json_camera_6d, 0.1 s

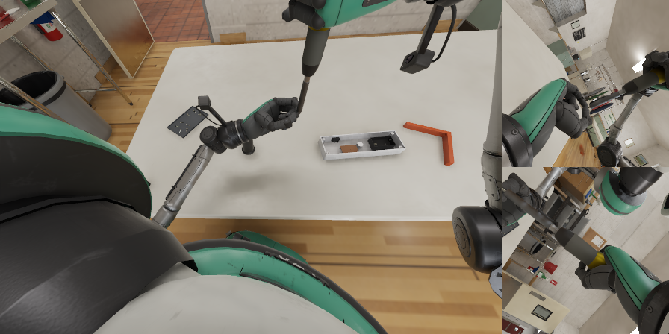R 51 -242 227, -63 -62 46, -76 62 -19, 0, tips 35 62 104, 20 36 71, 5 35 70, -9 30 66, -21 29 64. L 108 -112 356, 80 25 -55, -50 78 -38, 0, tips 18 -39 106, 19 -52 108, 6 -44 70, -10 -40 63, -21 -39 57. Base. Head 26 54. Camera 501, -6 -48 -88
{"right": {"position": [0.051, -0.242, 0.227], "rotation": [0.170, 0.472, 0.865, -0.758, 0.623, -0.191], "gripper": 0.000, "thumb": [0.035, 0.062, 0.104], "index": [0.020, 0.036, 0.071], "middle": [0.005, 0.035, 0.070], "ring": [-0.009, 0.030, 0.066], "little": [-0.021, 0.029, 0.064]}, "left": {"position": [0.108, -0.112, 0.356], "rotation": [-0.339, -0.578, -0.742, -0.503, 0.778, -0.377], "gripper": 0.000, "thumb": [0.018, -0.039, 0.106], "index": [0.019, -0.052, 0.108], "middle": [0.006, -0.044, 0.070], "ring": [-0.010, -0.040, 0.063], "little": [-0.021, -0.039, 0.057]}, "base": [0.000, 0.000, 0.000], "head": [0.446, 0.941]}

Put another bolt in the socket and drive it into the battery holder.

{"right": {"position": [0.051, -0.242, 0.228], "rotation": [0.175, 0.476, 0.862, -0.758, 0.624, -0.191], "gripper": 0.000, "thumb": [0.034, 0.064, 0.103], "index": [0.021, 0.044, 0.056], "middle": [0.005, 0.043, 0.056], "ring": [-0.011, 0.041, 0.054], "little": [-0.022, 0.039, 0.048]}, "left": {"position": [0.108, -0.111, 0.356], "rotation": [-0.339, -0.578, -0.742, -0.503, 0.778, -0.377], "gripper": 0.000, "thumb": [0.018, -0.040, 0.106], "index": [0.019, -0.051, 0.108], "middle": [0.006, -0.043, 0.071], "ring": [-0.010, -0.040, 0.062], "little": [-0.021, -0.039, 0.057]}, "base": [0.000, 0.000, 0.000], "head": [0.445, 0.941]}
